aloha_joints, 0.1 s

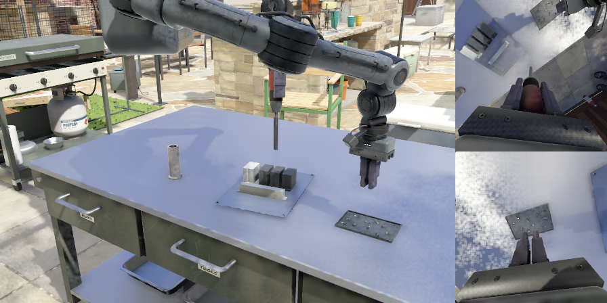R joints 71 21 -90 60 -75 -12 75, 565 -170 132, 0 0 -100, -80 60 0, 10. L joints 100 7 -96 114 -68 2 32, 334 -97 345, 1 -26 -97, 25 -94 25, 35. Torso joints 521. Base. Camera 322 -1181 601, -10 93 -36, 99 10 -3
[1.737, 0.120, -1.672, 1.985, -1.181, 0.034, 0.564, 0.37, 1.232, 0.364, -1.564, 1.050, -1.308, -0.217, 1.300, 0.11, 0.521, 0.000, 0.000, 0.000]

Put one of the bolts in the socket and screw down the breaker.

[1.738, 0.121, -1.670, 1.986, -1.182, 0.036, 0.564, 0.11, 1.231, 0.365, -1.564, 1.051, -1.307, -0.218, 1.301, 0.11, 0.521, 0.006, -0.012, 0.045]
